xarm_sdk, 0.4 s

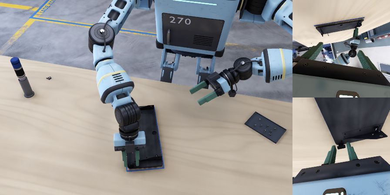R 670 -128 40, 33 12 -94, -31 95 1, 33. L 389 71 163, 49 -76 -43, 85 31 42, 110. Base. Camera 1185 43 959, -67 -15 -72, -23 97 1
right.set_servo_cartesian([669.8, -127.7, 40.3, 179.2, 20.4, -162.2])
right.set_gripper_position(256)
left.set_servo_cartesian([389.2, 70.9, 163.0, 135.5, 53.4, 71.9])
left.set_gripper_position(850)
base.move(0.0, 0.0, 0.0)

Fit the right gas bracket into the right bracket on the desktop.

right.set_servo_cartesian([665.4, -129.2, 67.5, 179.2, 20.4, -162.2])
left.set_servo_cartesian([389.2, 70.9, 162.8, 135.5, 53.4, 71.9])
base.move(0.0, -0.2, 0.0)
